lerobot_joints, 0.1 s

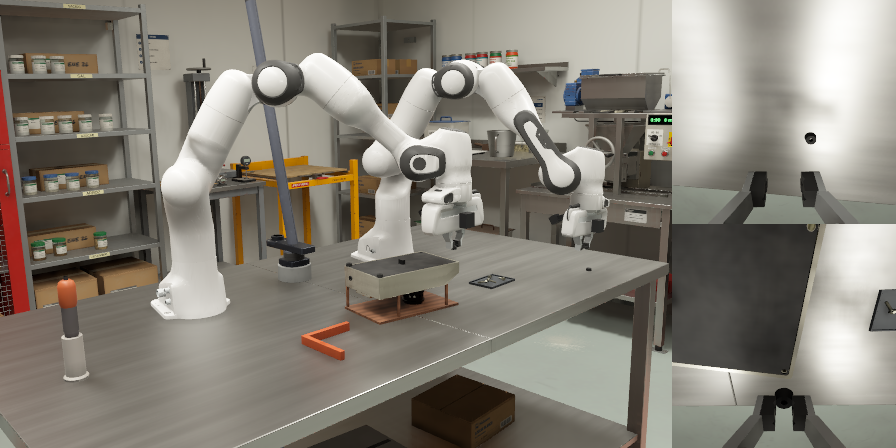R joints 53 30 -5 102 3 48 46, 497 131 922, 0 0 -100, 0 100 0, 13. L joints -17 29 -11 119 15 35 -37, 572 627 842, 0 -6 -100, -3 100 -6, 28. Camera 1541 -1150 1297, -75 64 -19, 65 76 -3
{"right_j1.pos": 53.0, "right_j2.pos": 30.2, "right_j3.pos": -5.2, "right_j4.pos": 102.2, "right_j5.pos": 3.5, "right_j6.pos": 47.7, "right_j7.pos": 46.3, "right_grip.pos": 17, "left_j1.pos": -16.7, "left_j2.pos": 29.1, "left_j3.pos": -10.9, "left_j4.pos": 118.9, "left_j5.pos": 14.7, "left_j6.pos": 35.3, "left_j7.pos": -37.1, "left_grip.pos": 35}

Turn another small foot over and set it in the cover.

{"right_j1.pos": 53.0, "right_j2.pos": 30.2, "right_j3.pos": -5.1, "right_j4.pos": 102.1, "right_j5.pos": 3.5, "right_j6.pos": 47.8, "right_j7.pos": 46.3, "right_grip.pos": 0, "left_j1.pos": -17.2, "left_j2.pos": 33.4, "left_j3.pos": -11.7, "left_j4.pos": 115.9, "left_j5.pos": 13.2, "left_j6.pos": 32.3, "left_j7.pos": -38.1, "left_grip.pos": 35}
